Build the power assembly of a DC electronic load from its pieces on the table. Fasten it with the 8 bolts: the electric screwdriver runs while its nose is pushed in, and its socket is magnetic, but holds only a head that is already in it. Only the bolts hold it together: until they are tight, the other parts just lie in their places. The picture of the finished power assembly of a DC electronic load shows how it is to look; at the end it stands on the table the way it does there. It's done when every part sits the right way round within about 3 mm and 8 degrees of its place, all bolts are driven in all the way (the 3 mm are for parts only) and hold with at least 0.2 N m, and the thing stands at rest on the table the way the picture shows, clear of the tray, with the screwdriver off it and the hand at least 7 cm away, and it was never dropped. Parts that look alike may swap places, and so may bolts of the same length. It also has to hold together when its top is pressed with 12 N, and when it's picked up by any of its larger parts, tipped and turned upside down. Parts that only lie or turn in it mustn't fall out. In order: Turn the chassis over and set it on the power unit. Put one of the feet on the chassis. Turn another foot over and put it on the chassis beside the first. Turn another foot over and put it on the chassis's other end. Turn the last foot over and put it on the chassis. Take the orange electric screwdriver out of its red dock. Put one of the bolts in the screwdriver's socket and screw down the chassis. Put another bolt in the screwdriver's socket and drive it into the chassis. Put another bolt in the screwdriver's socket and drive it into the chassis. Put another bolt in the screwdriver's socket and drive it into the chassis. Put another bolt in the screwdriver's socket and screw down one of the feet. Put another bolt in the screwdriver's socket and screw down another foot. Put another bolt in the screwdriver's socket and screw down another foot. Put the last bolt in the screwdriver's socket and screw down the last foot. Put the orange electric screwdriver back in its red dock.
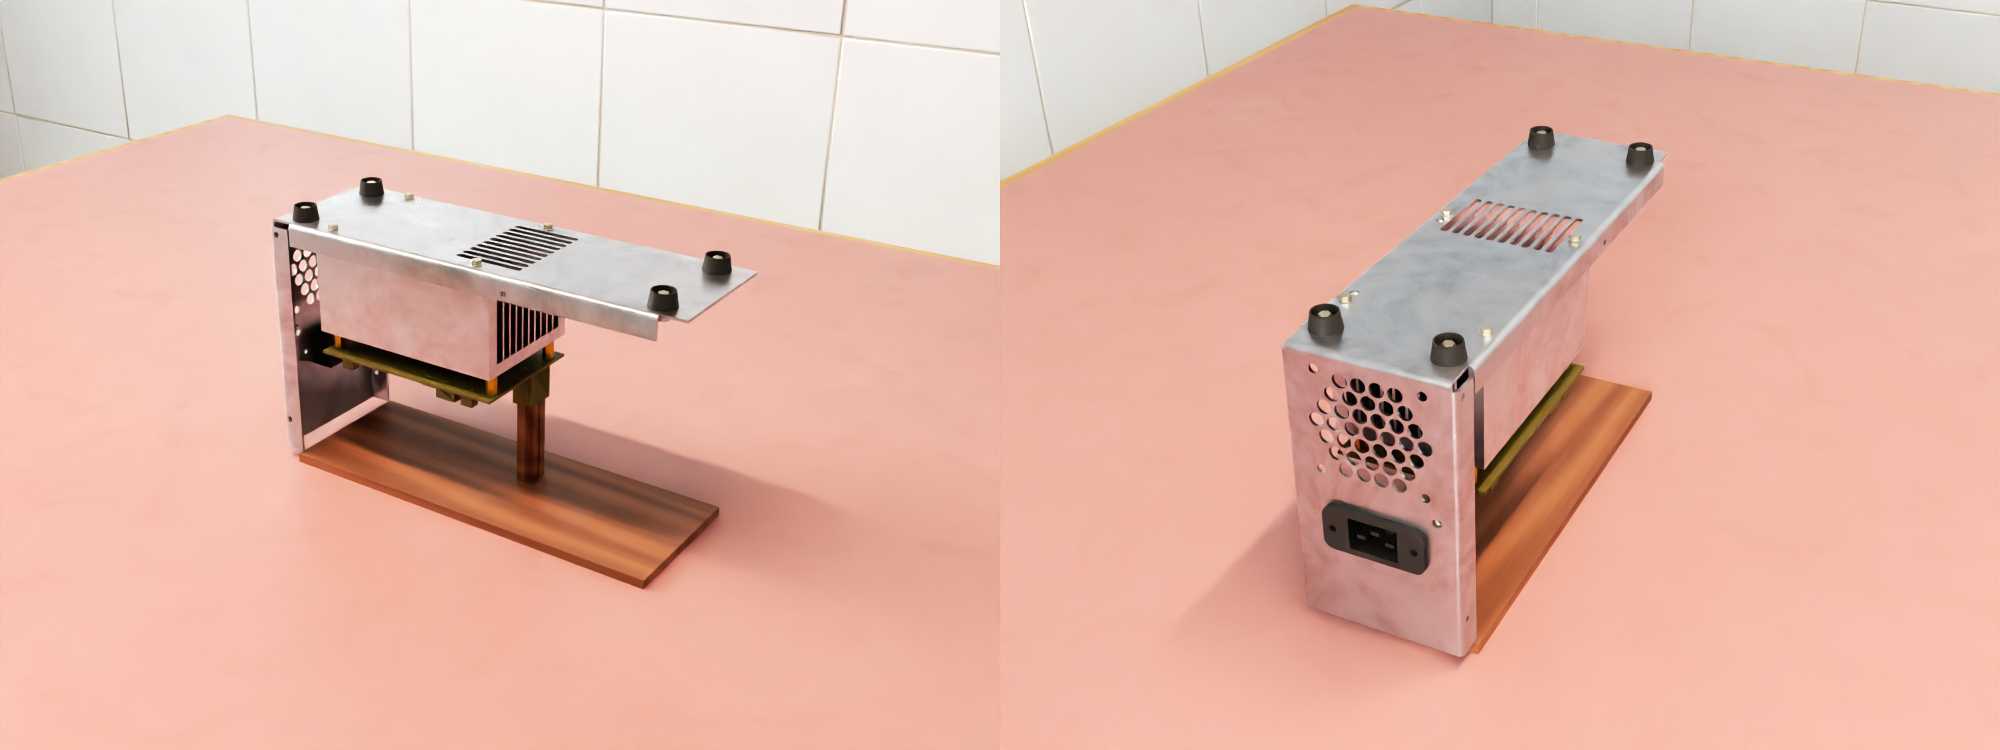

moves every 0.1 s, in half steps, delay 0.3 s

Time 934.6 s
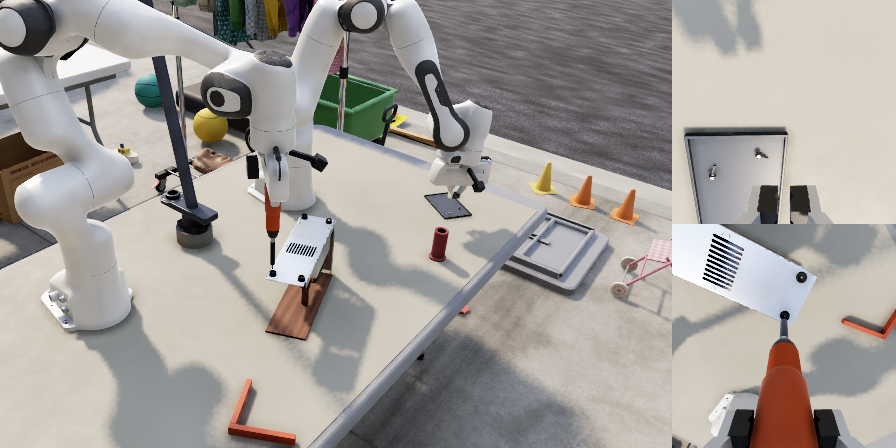C532 R476665529501600498520498402034e361594560 L603736669487599489408484464007e525605684

L522544529508518491500
L510542513
L501530502
hold
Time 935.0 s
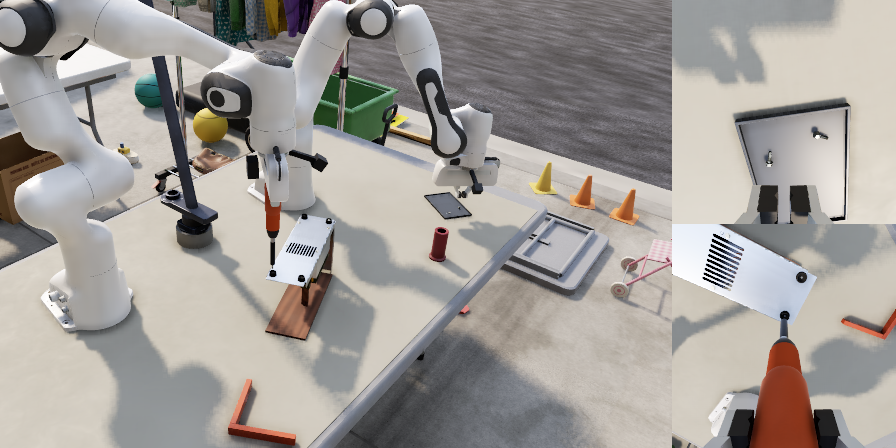C532 R476665529501600498520498402034e361594560 L611741678497600498401496484007e531609685

hold
hold
hold
L500500500
